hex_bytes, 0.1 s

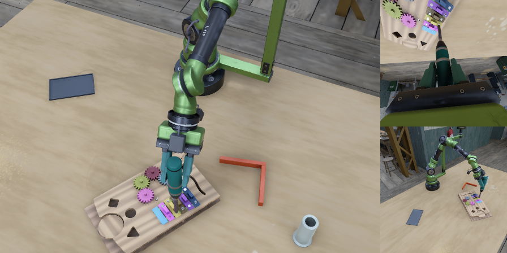R -33 791 492, -14 83 -54, 97 1 -24, 37. Camera 993, 0 78 63, 100 0 0

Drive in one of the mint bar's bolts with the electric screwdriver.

80880481480A806814FFC
